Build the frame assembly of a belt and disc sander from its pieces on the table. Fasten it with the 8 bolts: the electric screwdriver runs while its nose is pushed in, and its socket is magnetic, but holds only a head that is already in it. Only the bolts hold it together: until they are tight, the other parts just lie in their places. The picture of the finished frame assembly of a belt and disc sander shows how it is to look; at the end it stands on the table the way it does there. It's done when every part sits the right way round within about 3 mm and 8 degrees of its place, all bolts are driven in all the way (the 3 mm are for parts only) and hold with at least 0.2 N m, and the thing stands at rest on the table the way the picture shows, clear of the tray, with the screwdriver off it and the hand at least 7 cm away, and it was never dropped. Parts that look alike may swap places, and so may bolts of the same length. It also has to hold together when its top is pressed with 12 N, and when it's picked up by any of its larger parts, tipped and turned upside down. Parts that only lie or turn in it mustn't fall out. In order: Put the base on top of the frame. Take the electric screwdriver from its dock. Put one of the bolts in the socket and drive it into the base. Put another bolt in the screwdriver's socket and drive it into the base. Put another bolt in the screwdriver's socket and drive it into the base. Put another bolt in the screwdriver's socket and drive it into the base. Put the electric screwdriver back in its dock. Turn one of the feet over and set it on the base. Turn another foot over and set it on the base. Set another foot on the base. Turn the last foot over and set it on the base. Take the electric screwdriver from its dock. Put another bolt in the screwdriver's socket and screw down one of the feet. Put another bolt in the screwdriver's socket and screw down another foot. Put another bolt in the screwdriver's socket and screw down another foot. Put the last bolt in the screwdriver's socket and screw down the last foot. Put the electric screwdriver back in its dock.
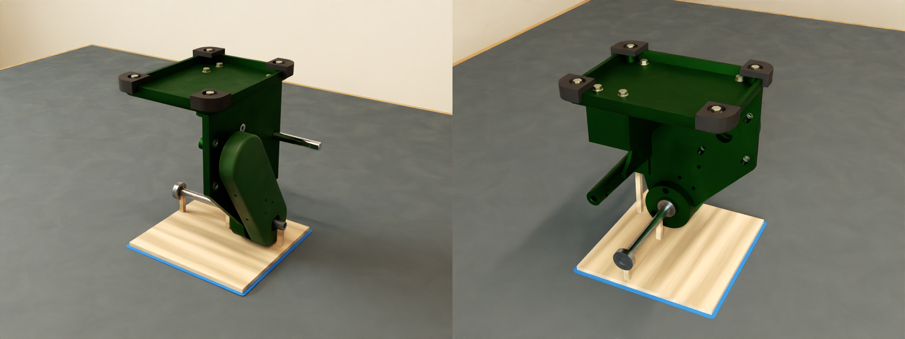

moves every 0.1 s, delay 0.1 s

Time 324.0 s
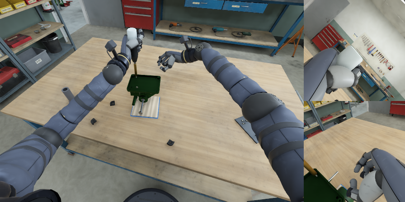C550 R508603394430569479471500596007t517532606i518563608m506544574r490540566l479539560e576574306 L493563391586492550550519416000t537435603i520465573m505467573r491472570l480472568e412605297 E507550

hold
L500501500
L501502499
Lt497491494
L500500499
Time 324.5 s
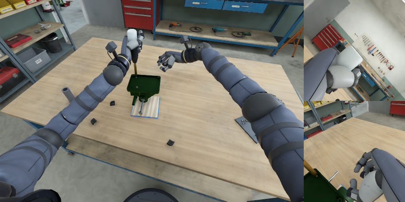C550 R508603394430569479471500596007t517532606i518563608m506544574r490540566l479539560e576574306 L493564391586492550550519416000t537435603i520465573m505467573r491472570l480472568e412605296 E507550

L500500500r499486481
Lt497491494
hold
hold
hold
hold
hold
hold
hold
hold
hold
Lr498486481l498489480
hold
hold
Li503491478
hold
Lm499488483
Li502491478
hold
hold
Lm500488483
Ll499488480
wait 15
Ll498489481
hold
hold
hold
hold
Lm500488483
hold
R502500499500500499500i500499500 L501501500l499489480
R507502497 L501502500i501491478
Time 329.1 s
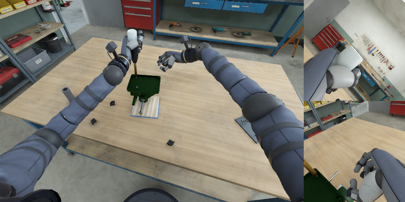C550 R508603394431569479471500596007t517532606i518563608m506544574r490540566l479539560e576574306 L493564391586492550550519416000t537435602i520465573m505467573r491472570l479472568e412605296 E507550

R515504494501500498500e517501495 L502503501
R527508489501499497500 L502504501
R537510485501499496500 L502503501
R544513484502499495500 L501504501i502491478
R546513483502499495500 L501504501
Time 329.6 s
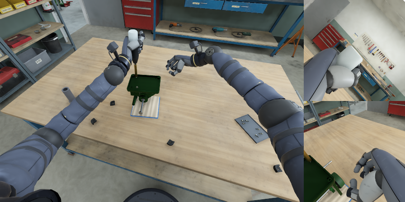C550 R522607389435573480470500595006t517532606i518562608m506544574r490540566l479539560e587576302 L494565392586494550550520416000t537435602i519465573m505467573r491472570l480472568e412605297 E507550

R545513482502499495500e533502479
R545513482502499494500
R546513482501499495500 L500504501
R546513482501498495500
R546512482501498495500
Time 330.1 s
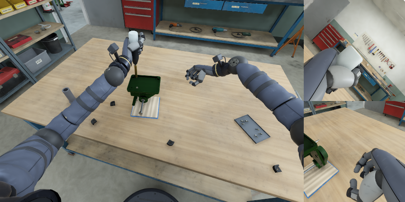C550 R548615379443580482469499595006t517532606i518562608m506544574r490540566l479539560e605579290 L494566392586494550550520416000t537435602i519465573m505467573r491472570l480472568e412606297 E507550

R546512482502499495500
R546513482502499494500e523497477
R546513482501499494500
R545514482501499495500 L500503501
R545515482502499495500
